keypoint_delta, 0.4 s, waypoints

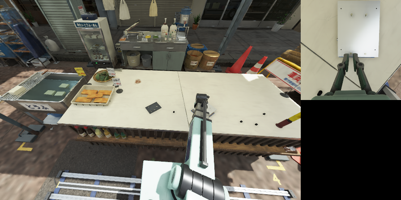R 460 774 575, 31 92 23, 59 0 -81, 12. Base. Head 3 48. Camera 858, 0 75 67, 100 0 0

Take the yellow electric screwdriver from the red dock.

R500500500 B500453500
